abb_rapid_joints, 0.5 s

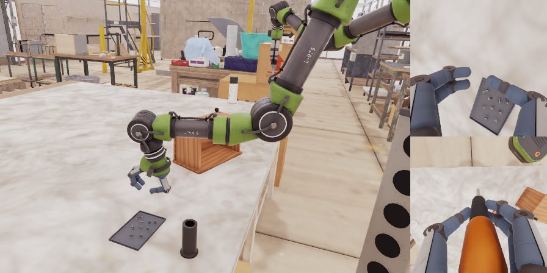R joints 3 59 57 -26 -86 -140, 795 -300 423, -1 2 -100, -68 73 2, 19, tips 0 -19 144, 12 19 146, -12 16 146. L joints 54 13 76 7 -108 -12, 403 580 68, 40 14 -91, -63 -67 -38, 24, tips 0 21 130, 12 -20 131, -12 -20 131. Torso joints 715. Base. Camera -379 867 565, 79 -51 -35, -53 -85 4
T_ROB_R: MoveAbsJ [2.8,59.0,56.5,-25.8,-86.1,-140.4], vmax, fine, tool0;
T_ROB_R: g_MoveTo 19.3;
T_ROB_R: Set_thumb [0.0,-19.0,144.2];
T_ROB_R: Set_index [11.5,19.0,145.7];
T_ROB_R: Set_middle [-11.5,15.7,146.3];
T_ROB_L: MoveAbsJ [53.9,13.4,75.9,6.7,-108.0,-12.1], vmax, fine, tool0;
T_ROB_L: g_MoveTo 23.7;
T_ROB_L: Set_thumb [0.0,20.8,129.6];
T_ROB_L: Set_index [11.5,-19.8,130.6];
T_ROB_L: Set_middle [-11.5,-20.1,130.9];
Set_torso [714.6];
Set_base [0.0,0.0,0.0];

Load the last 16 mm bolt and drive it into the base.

T_ROB_R: MoveAbsJ [2.8,59.0,56.9,-25.8,-86.4,-140.6], vmax, fine, tool0;
T_ROB_R: g_MoveTo 4.4;
T_ROB_R: Set_thumb [0.0,-0.8,136.9];
T_ROB_R: Set_index [11.5,3.2,138.8];
T_ROB_R: Set_middle [-11.5,0.0,140.1];
T_ROB_L: MoveAbsJ [51.0,25.8,50.1,-17.6,-104.7,-23.8], vmax, fine, tool0;
T_ROB_L: g_MoveTo 23.9;
T_ROB_L: Set_thumb [0.0,21.5,129.5];
T_ROB_L: Set_index [11.5,-19.9,130.6];
T_ROB_L: Set_middle [-11.5,-20.1,130.8];
Set_base [0.0,0.1,0.0];
